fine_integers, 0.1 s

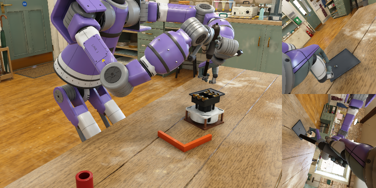R 536 97 1038, 60 70 -39, -73 68 9, 0, tips 64 96 79, 21 34 79, 5 30 66, -11 29 67. L 427 249 830, -1 0 -100, 90 -43 -1, 5, tips 18 -33 106, 18 -61 108, 7 -43 74, -10 -40 66. Base. Camera 880 -953 1254, -53 77 -36, 82 57 0
53584,9699,103752,-7572,18802,6150,0,6395,9648,7887,2089,3436,7895,523,2960,6588,-1141,2939,6668,42692,24938,83038,-26513,-16689,139,463,1760,-3256,10612,1793,-6128,10767,669,-4309,7394,-988,-4027,6573,0,0,0

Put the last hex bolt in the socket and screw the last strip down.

53575,9643,103789,-7580,18847,6137,0,6403,9570,7957,2098,3438,7659,476,3116,6391,-1147,3146,6188,40645,25230,80538,-27415,-15158,267,482,1764,-3237,10616,1756,-6132,10758,666,-4309,7403,-989,-4019,6573,1,2,0
